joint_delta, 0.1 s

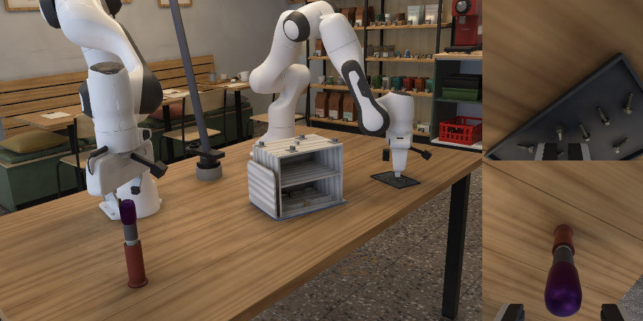R joints 32 -14 -64 143 -18 45 -43, 446 -598 983, -1 1 -100, 42 -91 -1, 62. L joints 29 33 -28 130 39 24 -181, 572 390 787, 0 0 -100, 51 -86 0, 9. Camera 1324 -1063 1343, -70 65 -30, 69 72 -6

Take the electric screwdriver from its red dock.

R546540450513534454474500 L488511513497511490490501
